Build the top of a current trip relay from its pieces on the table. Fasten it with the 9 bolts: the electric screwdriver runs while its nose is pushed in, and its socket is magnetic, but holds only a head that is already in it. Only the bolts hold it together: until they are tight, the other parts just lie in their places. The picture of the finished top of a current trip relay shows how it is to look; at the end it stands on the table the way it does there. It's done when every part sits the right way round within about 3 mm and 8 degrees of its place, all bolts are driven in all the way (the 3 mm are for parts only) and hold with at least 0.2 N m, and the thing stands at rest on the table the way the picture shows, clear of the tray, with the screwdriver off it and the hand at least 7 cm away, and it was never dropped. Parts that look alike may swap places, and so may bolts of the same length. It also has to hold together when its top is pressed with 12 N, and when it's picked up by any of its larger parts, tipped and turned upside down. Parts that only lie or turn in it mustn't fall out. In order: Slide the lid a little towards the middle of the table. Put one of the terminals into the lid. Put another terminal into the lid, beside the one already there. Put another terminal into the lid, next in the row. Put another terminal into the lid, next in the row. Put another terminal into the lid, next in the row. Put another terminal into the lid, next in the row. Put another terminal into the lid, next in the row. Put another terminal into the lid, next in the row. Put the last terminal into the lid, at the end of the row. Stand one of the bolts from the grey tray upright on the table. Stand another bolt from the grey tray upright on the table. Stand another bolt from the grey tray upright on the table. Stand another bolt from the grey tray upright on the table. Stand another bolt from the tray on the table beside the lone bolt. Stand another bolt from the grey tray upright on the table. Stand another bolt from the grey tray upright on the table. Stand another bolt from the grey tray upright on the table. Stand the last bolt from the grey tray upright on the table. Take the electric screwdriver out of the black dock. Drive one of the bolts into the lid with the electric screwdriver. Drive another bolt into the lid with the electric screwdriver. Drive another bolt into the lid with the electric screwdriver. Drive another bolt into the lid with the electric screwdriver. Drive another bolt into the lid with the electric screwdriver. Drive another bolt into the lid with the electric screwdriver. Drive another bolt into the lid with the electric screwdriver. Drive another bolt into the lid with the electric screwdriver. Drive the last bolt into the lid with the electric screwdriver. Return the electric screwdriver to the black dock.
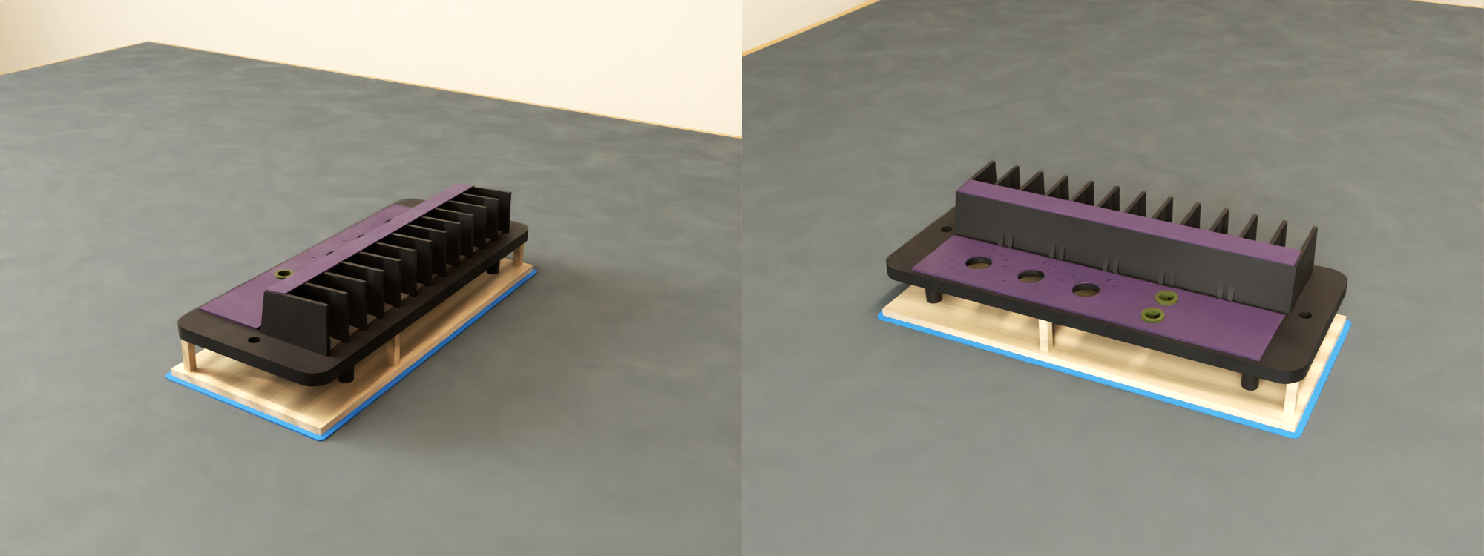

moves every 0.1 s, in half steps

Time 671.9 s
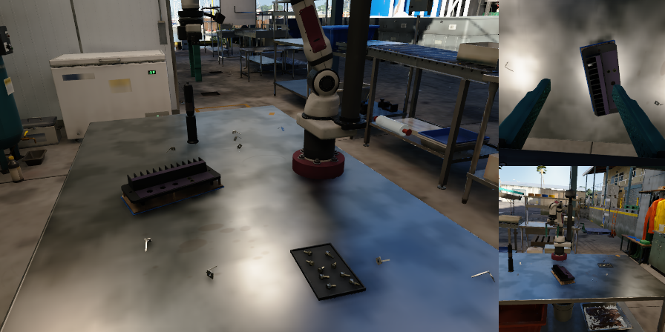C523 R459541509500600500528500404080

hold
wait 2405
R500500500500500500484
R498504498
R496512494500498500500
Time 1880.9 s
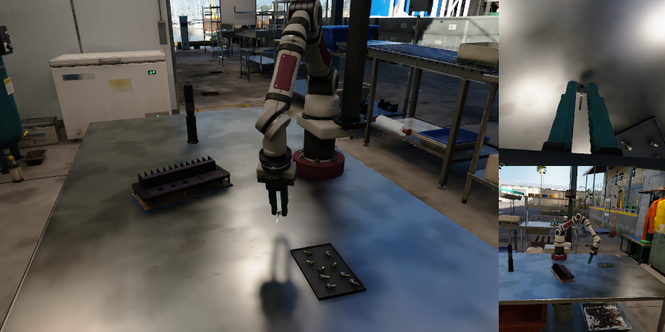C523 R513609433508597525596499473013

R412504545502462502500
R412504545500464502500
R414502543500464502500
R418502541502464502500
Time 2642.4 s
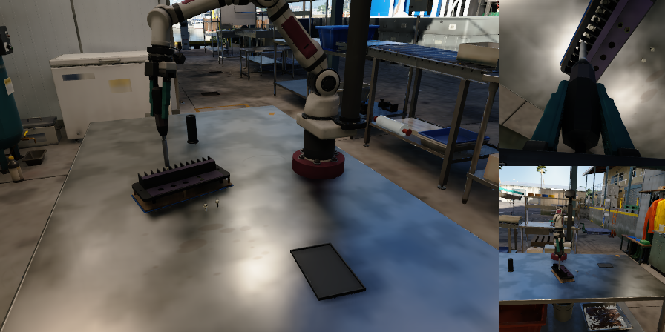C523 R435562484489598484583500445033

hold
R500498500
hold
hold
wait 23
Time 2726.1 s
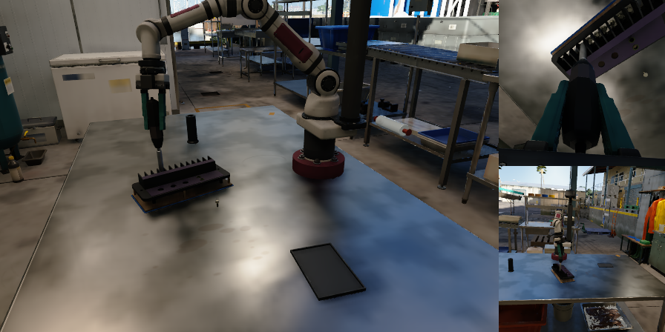C523 R432570481497598480599500484033

R500506500
hold
hold
hold
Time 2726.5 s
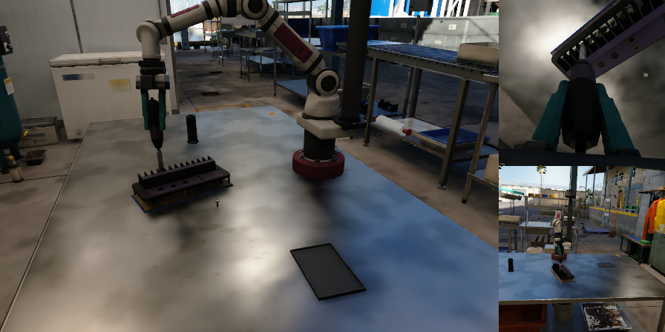C523 R432570481497598480599500484033

R500506500
hold
R500506500
R500506500
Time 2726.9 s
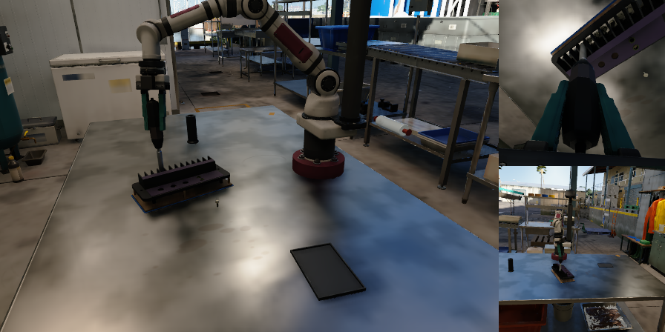C523 R432570481497598480599500484033

hold
hold
hold
R500506500
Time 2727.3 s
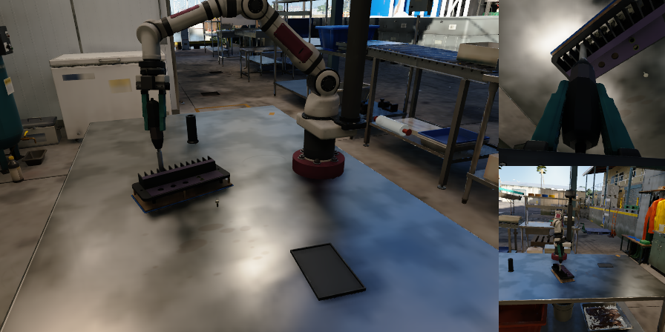C523 R432571481497598480599500484033

hold
R500506498
R500506498
R500506500
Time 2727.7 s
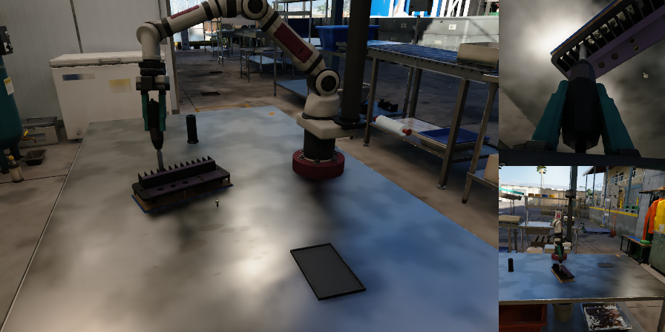C523 R432571481497598481599500485033

R500506500
hold
hold
R500506500
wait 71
R500504500
R500500500
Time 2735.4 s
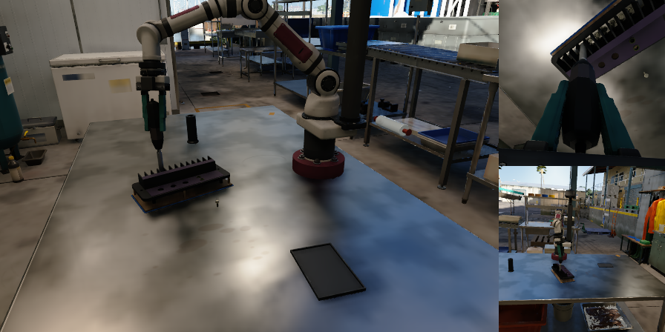C523 R432571481497598480599500484033

R500490500
R500482498
R500468498
R500454498
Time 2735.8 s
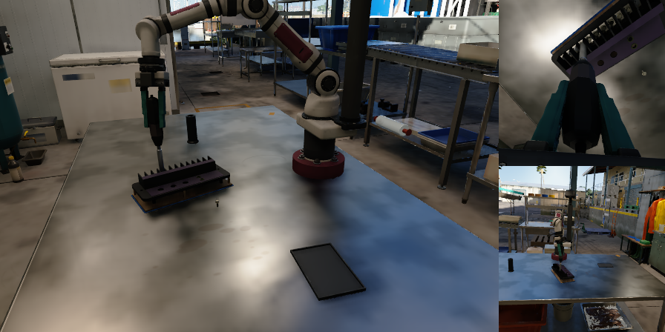C523 R432567481497598481599500484033

R494452498
R486460497
R484472493
R490482488
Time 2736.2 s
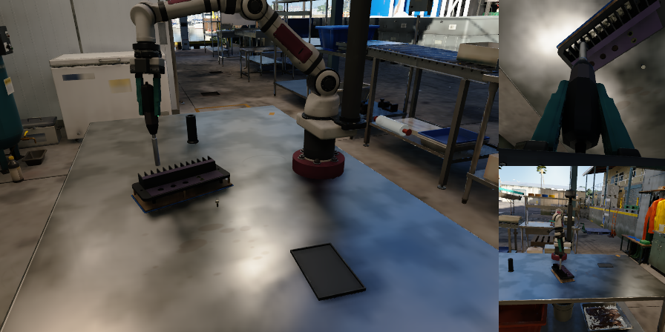C523 R430559480497598481599500483033

R498490488
R504498492
R506500498
hold
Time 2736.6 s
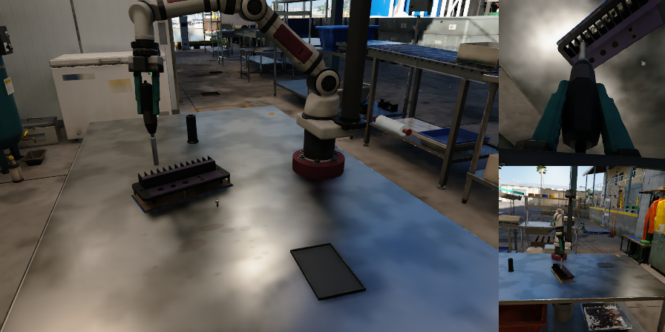C523 R430558479497598480599500484033

hold
R500498500
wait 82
R502498500
R506498498
R514500493500502500500
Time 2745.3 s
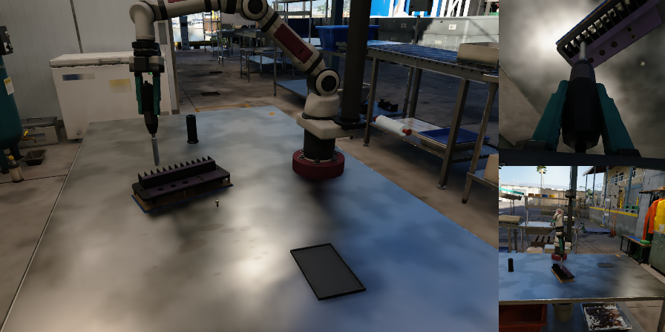C523 R431558478497598480599500483033

R524502487502506500500
R533504481502508500500
R543506476502510500500
R553508472502512498500
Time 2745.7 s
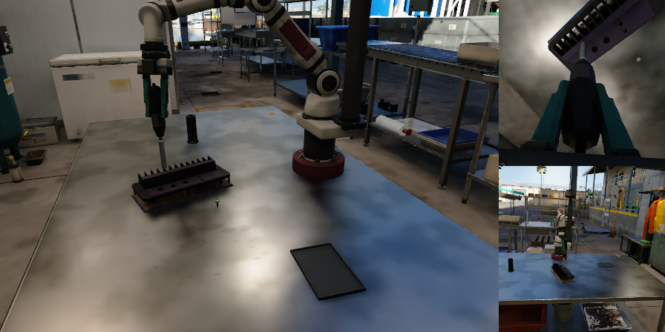C523 R438560474495598482598500478033

R557508472502512498500
R559508472500512498500
R561512472500512500500
R559514470500514500500
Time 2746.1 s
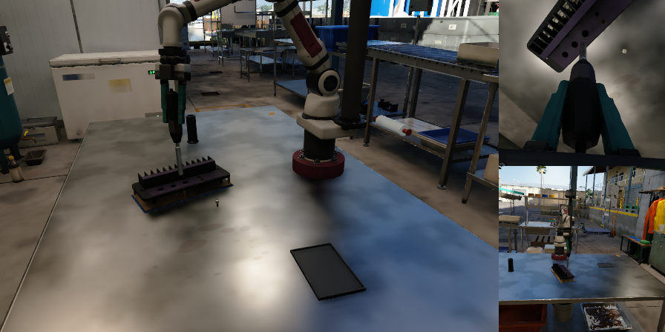C523 R448562469494598483595501470033

R559516468500514498500
R557512468500514498500
R557510470498512498500
R553512472498512500500
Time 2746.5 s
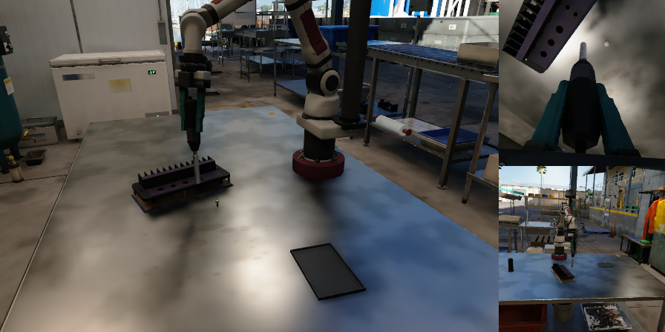C523 R462566461492598483591501459032

R547514476498510500500
R539516480498508498500
R529514485498508498500
R522512489
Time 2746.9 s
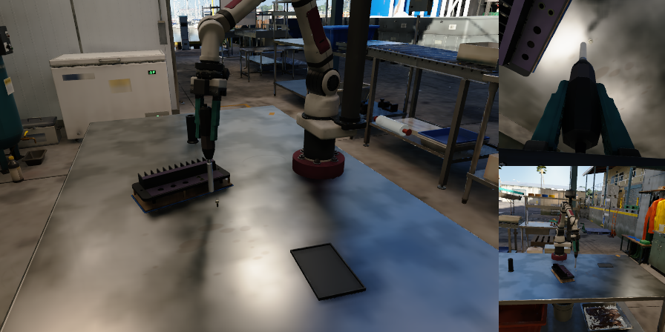C523 R471570457490598483588500452033

R516512491500502500500
R510512496500502500500
R508510498
R504508498
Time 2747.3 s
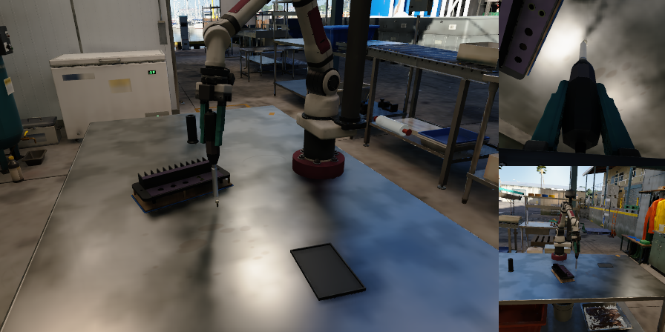C523 R473573456490598483587500451033

R502506500
R502504502
R502504502500502500500
R500504500
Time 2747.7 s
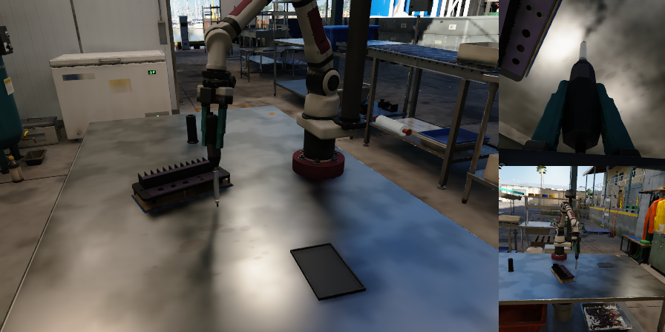C523 R474574456490598483587500451033

hold
R500500500
R500500500
hold
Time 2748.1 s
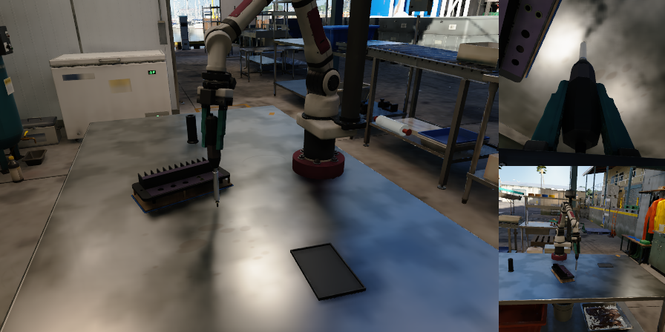C523 R474575455490598483587500450033

hold
hold
hold
hold
hold
hold
hold
hold
hold
hold
hold
hold
hold
hold
hold
hold
hold
hold
hold
hold
hold
hold
hold
hold
hold
hold
hold
hold
hold
hold
hold
hold
hold
hold
hold
hold
R502500500
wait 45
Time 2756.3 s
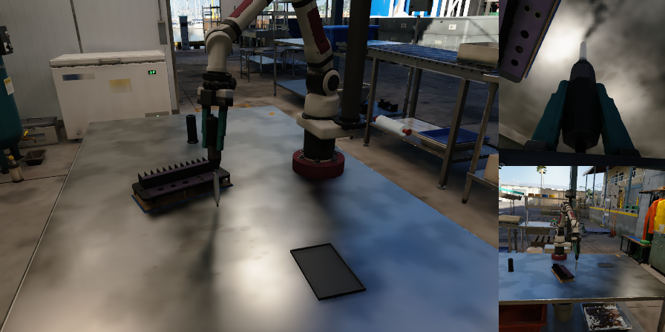C523 R474575455490598483587500450033

R498496498
hold
R500498500
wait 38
R500500500
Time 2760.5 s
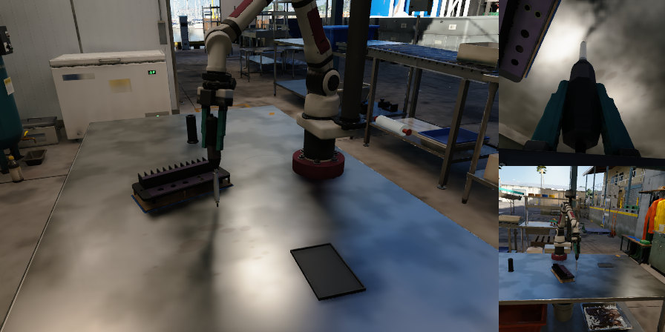C523 R474575455490598483587500450033

R500502500
R500502500
R500502502
hold
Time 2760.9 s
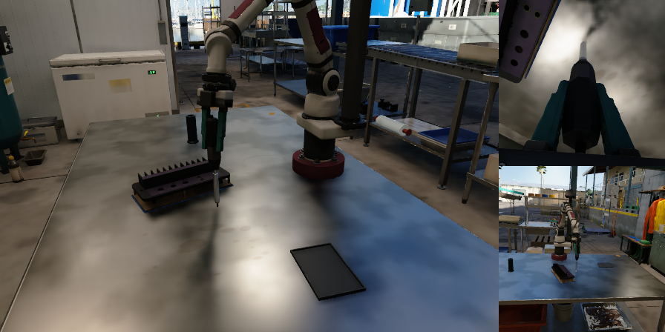C523 R474576455490598483587500450033

R500500500
hold
hold
hold
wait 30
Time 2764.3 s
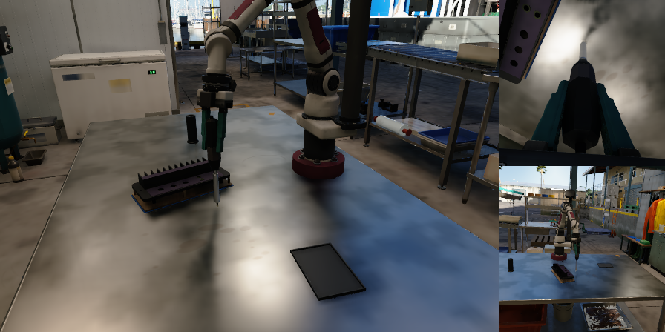C523 R474576455490598483587500450033

hold
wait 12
R500494500
R500488500
R496478500
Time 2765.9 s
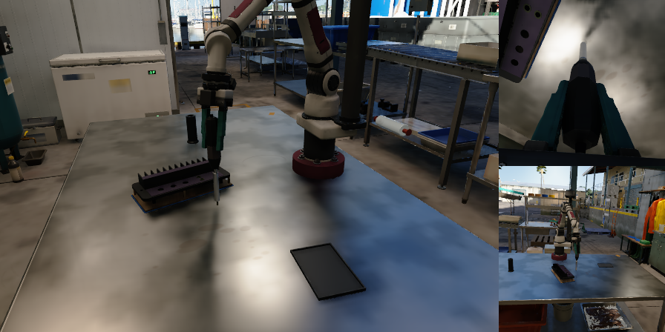C523 R474575455490598483587500450033

R494468500
R480462507
R460464514
R437466518
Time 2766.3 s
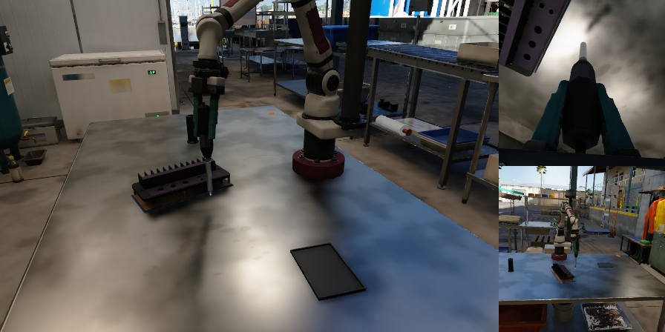C523 R469568457490598483587500450033

R421470525502500500500
R411470529
R409472534
R409476538
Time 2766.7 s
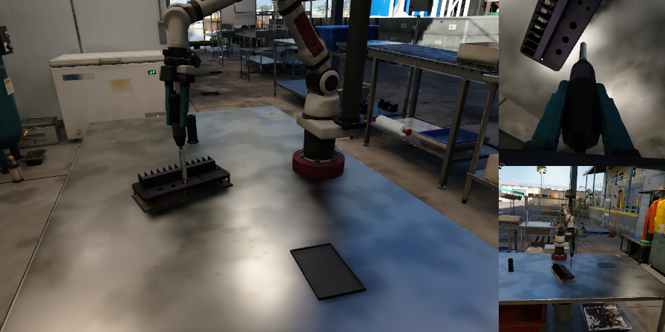C523 R449562464492598484587499451032

R411476539
R419478537
R427482533
R437484530
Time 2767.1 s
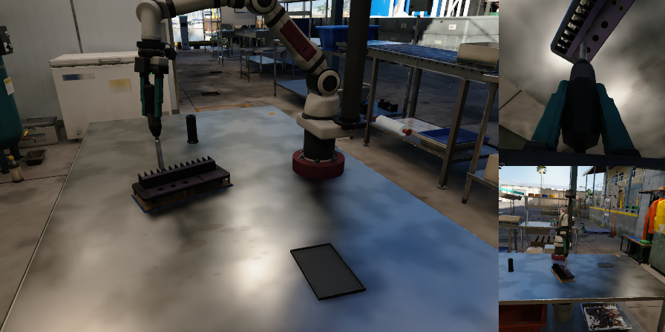C523 R432557472492598484587499451033

R449488526
R461496522498500504500
R471506517
R482512511
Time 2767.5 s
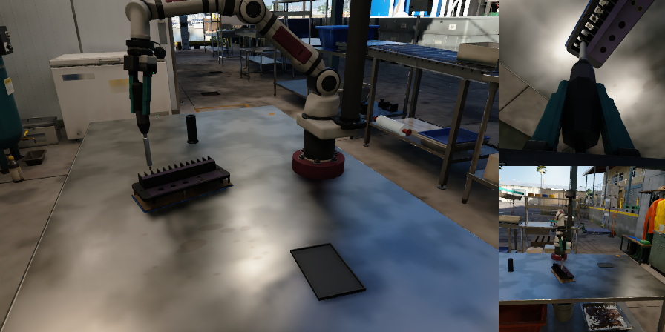C523 R425558476490598483587500451033

R490516504500502500500
R496514502
R500510500
R502508500
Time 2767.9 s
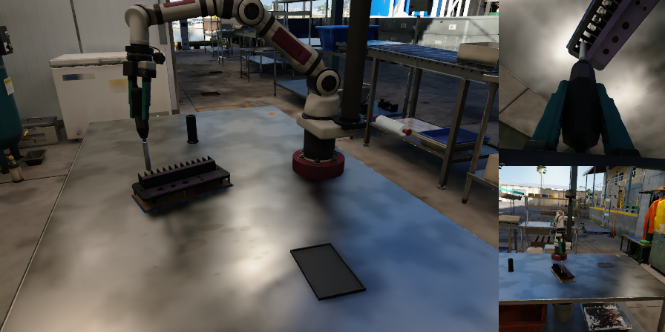C523 R424561476490598483587500450033

R500506500
R500502500
R500500500
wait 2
R500498500
hold
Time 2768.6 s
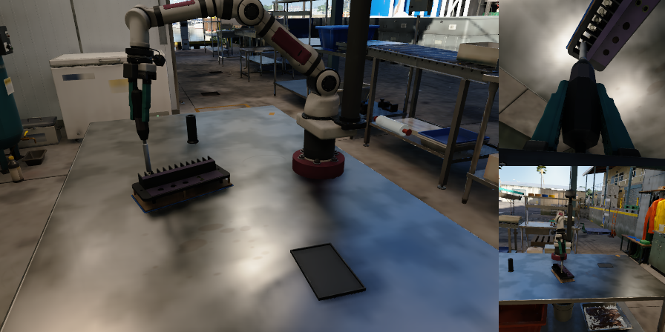C523 R424562476490598483587500450033

hold
hold
hold
hold
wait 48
